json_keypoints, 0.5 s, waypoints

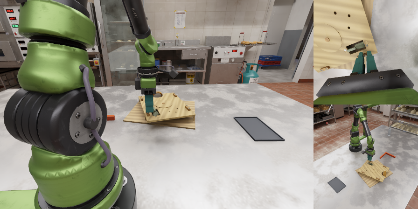R 317 -108 69, 0 -1 -100, -100 -2 0, 11. Camera -174 -122 314, 90 -2 -43, -3 -100 -1
{"arm": {"points": [317.5, -107.2, 188.9, 333.1, -107.6, 68.9, 301.6, -108.3, 68.9]}}

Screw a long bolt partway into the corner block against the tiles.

{"arm": {"points": [319.4, -107.4, 188.9, 334.4, -103.4, 68.9, 304.3, -112.5, 68.9]}}
